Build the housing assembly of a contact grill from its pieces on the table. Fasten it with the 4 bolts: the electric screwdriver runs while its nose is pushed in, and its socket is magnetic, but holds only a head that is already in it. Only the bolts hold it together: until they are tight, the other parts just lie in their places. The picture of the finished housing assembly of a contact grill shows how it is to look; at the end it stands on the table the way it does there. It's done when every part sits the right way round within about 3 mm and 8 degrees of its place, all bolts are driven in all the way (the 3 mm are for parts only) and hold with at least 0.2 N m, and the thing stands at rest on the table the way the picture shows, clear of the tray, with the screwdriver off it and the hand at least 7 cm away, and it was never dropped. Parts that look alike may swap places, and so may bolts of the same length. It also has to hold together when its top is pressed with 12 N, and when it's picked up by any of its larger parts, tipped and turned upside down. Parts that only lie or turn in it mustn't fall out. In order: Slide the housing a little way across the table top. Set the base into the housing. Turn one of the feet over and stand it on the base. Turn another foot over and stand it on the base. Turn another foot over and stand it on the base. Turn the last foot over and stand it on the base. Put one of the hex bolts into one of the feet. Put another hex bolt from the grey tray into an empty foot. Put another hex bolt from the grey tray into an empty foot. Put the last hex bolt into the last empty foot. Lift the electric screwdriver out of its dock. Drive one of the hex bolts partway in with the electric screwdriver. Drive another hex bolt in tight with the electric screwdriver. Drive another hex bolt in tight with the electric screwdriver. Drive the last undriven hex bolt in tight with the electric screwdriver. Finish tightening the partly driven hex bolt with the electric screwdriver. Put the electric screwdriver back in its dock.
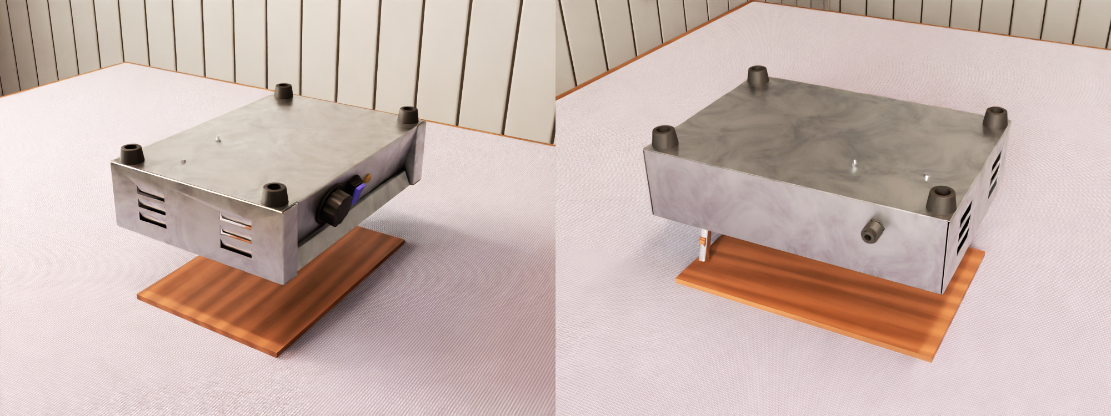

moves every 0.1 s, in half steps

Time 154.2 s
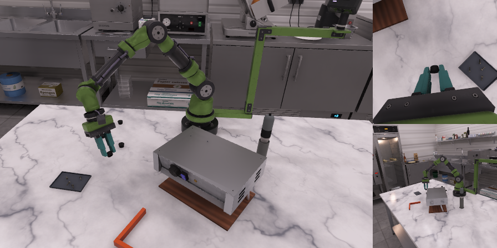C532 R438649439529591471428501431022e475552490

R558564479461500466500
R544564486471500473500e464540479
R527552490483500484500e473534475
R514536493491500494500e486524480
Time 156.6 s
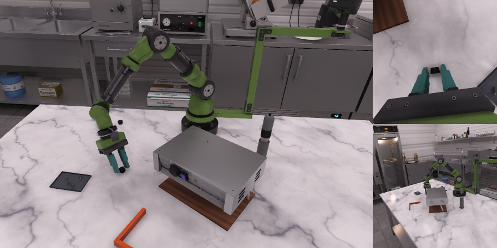C532 R447663436526593473428500431030e478555478

R505500495540500538500
R505504495540500538500
R503508497540500538500
R503508497537500535500
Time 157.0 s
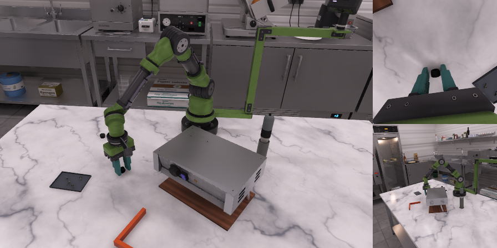C532 R448664435498600503428501431030e494553466

R503506495530500530500
R503506497520500519500
R502504500508500508500
R500500500501500502500
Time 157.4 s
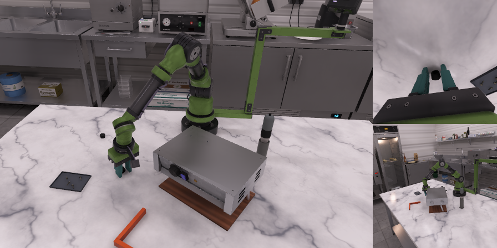C532 R448665434486598515428501431030e503556458

hold
hold
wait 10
R500502500500500500486
hold
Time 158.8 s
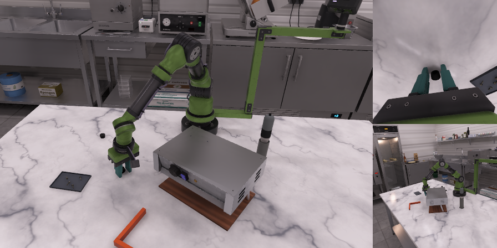C532 R448665434486598515428500431030e503556458

hold
hold
hold
hold
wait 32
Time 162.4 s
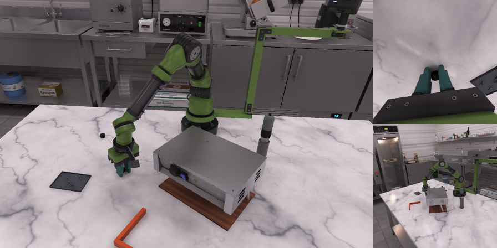C532 R448665434486598515428500431022e503556458

R502484499
R504462499
R511438496496498493500
R518420492491496484500
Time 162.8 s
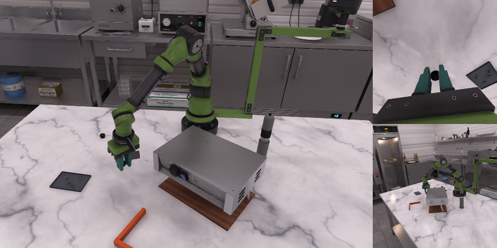C532 R450655434489599513429501430022e505552462

R527408490487494476500
R534404487484494470500
R539404484480494463500
R541404481475492455500
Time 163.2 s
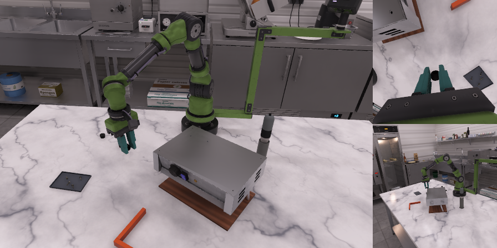C532 R458633430514599499433508426022e504544475

R546410478471492450500
R546418478466494445500
R546430478462494444500
R544442479460494443500
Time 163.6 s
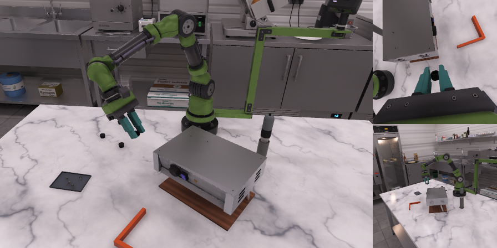C532 R468616426552582476442513419022e499543481

R541456481460496443500
R541466483460498443500
R543478483459498445500
R543490483456498449500
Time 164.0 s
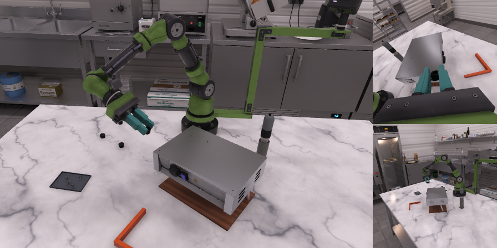C532 R477609422579543457449509415022e491546482

R543512483457498453500
R542532485460498458500
R533542489472500469500
R518542494485500484500
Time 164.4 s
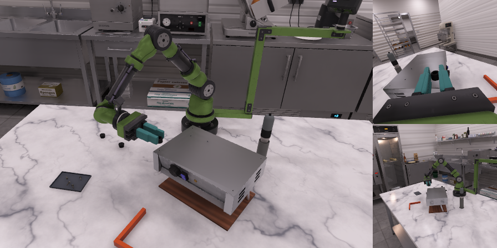C532 R485616419587507451450501413022e480554478

R507528497493500494500
hold
R502502500
hold
